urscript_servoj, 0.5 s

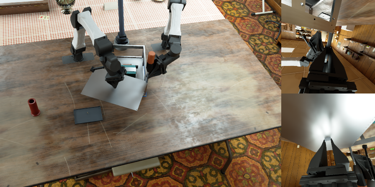R joints 16 16 83 57 71 -37, 445 -155 900, 27 42 -87, -84 54 0, 17. L joints 20 7 116 -9 40 -18, 443 32 925, 29 -92 -27, 95 31 -1, 11. Camera 1401 -410 2071, -58 25 -78, 29 95 9
servoj([0.2860, 0.2818, 1.4541, 0.9932, 1.2399, -0.6461]) # right
rq_move(197) # right
servoj([0.3494, 0.1255, 2.0227, -0.1527, 0.7052, -0.3214]) # left
rq_move(218) # left

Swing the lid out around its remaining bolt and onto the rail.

servoj([0.2657, 0.3911, 1.3010, 1.0810, 1.1912, -0.7752]) # right
rq_move(231) # right
rq_move(221) # left
